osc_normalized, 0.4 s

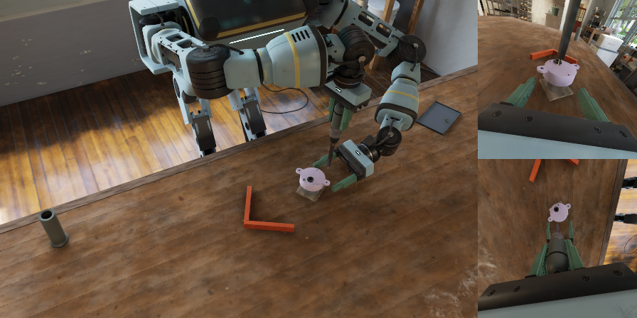R 508 53 1016, -1 2 -100, -98 -17 0, 30. L 499 63 798, 0 -97 -25, -100 0 0, 84. Base. Camera 1139 -537 1727, -62 31 -72, 44 90 1

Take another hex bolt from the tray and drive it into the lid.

[0.074, -0.241, -0.049, 0.000, 0.000, 0.000, 0.99, -0.001, -0.226, -0.004, 0.000, 0.000, 0.000, -0.45, 0.000, 0.000, 0.000]
